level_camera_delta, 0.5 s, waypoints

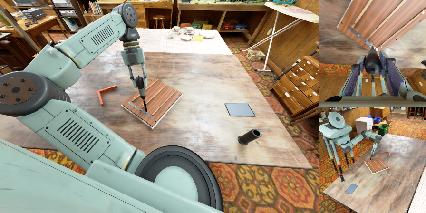R -94 344 394, 12 93 -34, 99 -8 12, 36. Base. Head 19 53. Camera 1297, 0 80 60, 100 0 0

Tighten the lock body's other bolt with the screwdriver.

R490512533477500494464
